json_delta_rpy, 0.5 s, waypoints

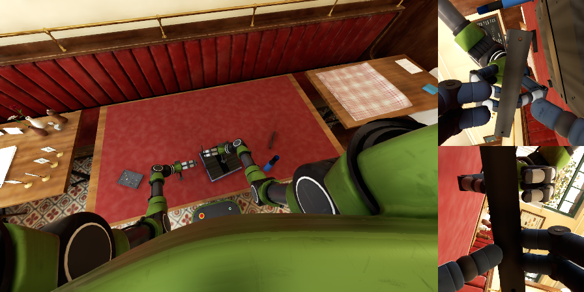R 473 -3 885, 0 100 0, -42 0 91, 13, tips 0 -16 129, 12 15 130, -12 15 131. L 434 50 867, 5 -100 2, 35 0 -94, 32, tips 0 25 130, 12 -24 131, -12 -24 131. Base. Camera 94 -14 1737, 43 -10 -90, -23 -97 0

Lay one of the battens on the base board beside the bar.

{"right": {"position": {"x": 0.1, "y": 0.1, "z": -0.3}, "rotation": {"roll": 0.0, "pitch": 0.1, "yaw": -0.1}, "grip": 0.00, "thumb": {"thumb_x": 0.0, "thumb_y": 8.5, "thumb_z": -4.6}, "index": {"index_x": 0.0, "index_y": -6.1, "index_z": -3.0}, "middle": {"middle_x": 0.0, "middle_y": -6.7, "middle_z": -3.9}}, "left": {"position": {"x": -0.2, "y": -50.6, "z": -2.2}, "rotation": {"roll": 1.5, "pitch": -4.2, "yaw": -3.4}, "thumb": {"thumb_x": 0.0, "thumb_y": -0.2, "thumb_z": -0.1}, "index": {"index_x": 0.0, "index_y": -0.1, "index_z": -0.1}, "middle": {"middle_x": 0.0, "middle_y": -0.1, "middle_z": -0.1}}}
